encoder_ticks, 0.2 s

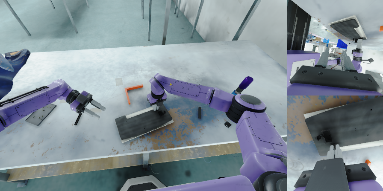R joints 71 35 94 89 45 99 9, 525 -136 39, 0 1 -100, -26 97 1, 6. L joints 86 51 72 81 8 -97 -80, 462 154 149, -46 -79 -41, 87 -50 0, 39. Torso joints 727. Base. Camera 125 -10 676, 61 -8 -78, -14 -99 0
2852,2450,3114,3061,2557,3173,2151,6,3026,2624,2864,2969,2135,945,1137,39,727,0,0,2048

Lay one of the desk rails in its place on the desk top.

2864,2455,3116,3071,2561,3185,2148,8,3027,2625,2864,2970,2135,945,1137,39,727,0,0,2048
